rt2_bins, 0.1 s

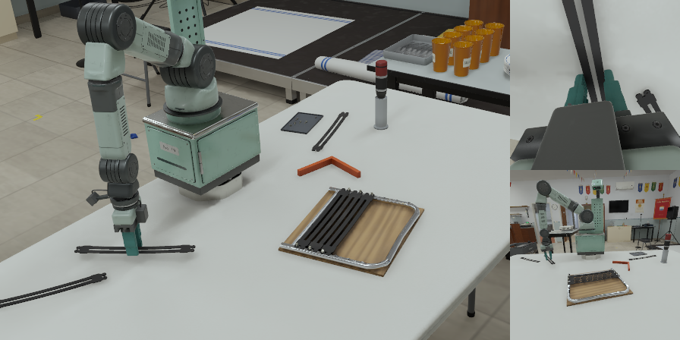R 113 -376 37, 0 0 -100, 60 -80 0, 27. Camera 1361 -1194 1006, -62 63 -47, 74 67 -8

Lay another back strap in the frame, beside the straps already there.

0 139 135 137 128 128 115 198
